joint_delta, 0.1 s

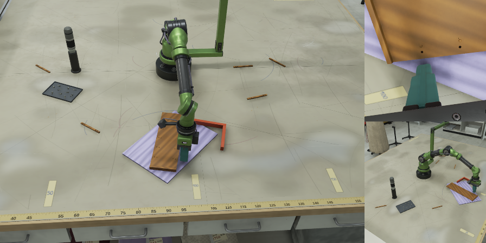R joints 2 55 6 65 -26 62 -90, 582 4 28, 13 -4 -99, -97 18 -13, 0. Camera 1506 -97 1079, -73 7 -68, 8 100 2

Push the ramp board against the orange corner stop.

R499540496427493506492500
